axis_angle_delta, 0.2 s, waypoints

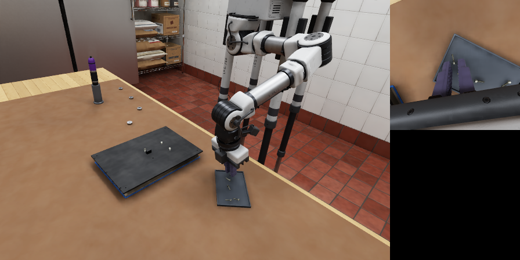R 611 313 29, -25 2 -97, 9 100 0, 12. Base. Camera 1101 641 529, -59 -61 -52, -74 67 6

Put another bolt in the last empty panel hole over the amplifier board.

position: 0.0 0.0 -0.2; rotation: 0.00 0.00 1.00 0.5
base: 0.0 0.0 0.0
